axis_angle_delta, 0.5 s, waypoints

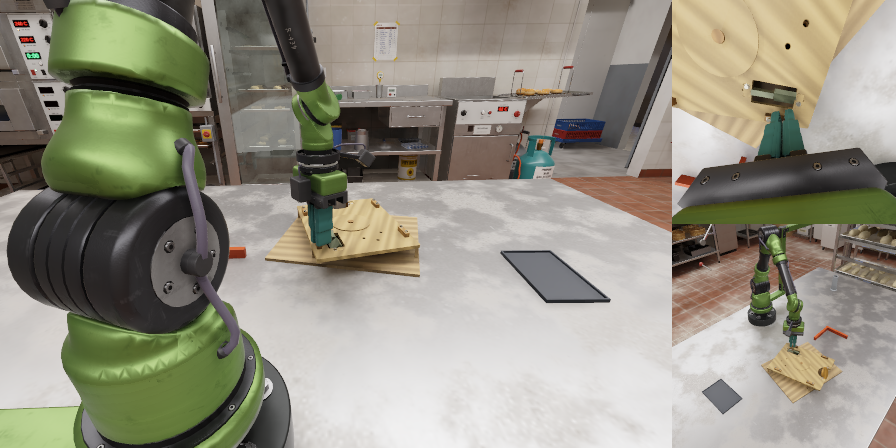R 321 -108 57, -1 0 -100, -83 -56 0, 6. Camera -174 -122 314, 90 -2 -43, -3 -100 -1

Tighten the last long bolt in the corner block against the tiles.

position: -0.4 -0.2 0.1; rotation: -0.01 -0.01 -1.00 38.7; gripper: 0.4
